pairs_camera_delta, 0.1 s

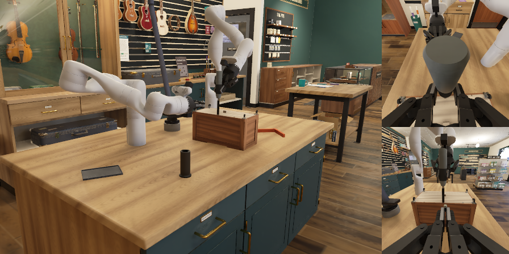R 42 -104 1341, 56 -10 82, 83 14 -55, 3. L 145 -192 1490, -50 76 -41, -77 -17 62, 30. Camera 464, 1 -97 -24

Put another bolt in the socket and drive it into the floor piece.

R: grip=+1 | L: position x=-1 y=+4 z=+1 rotation rx=+0.1 ry=+0.1 rz=-0.3 grip=-30
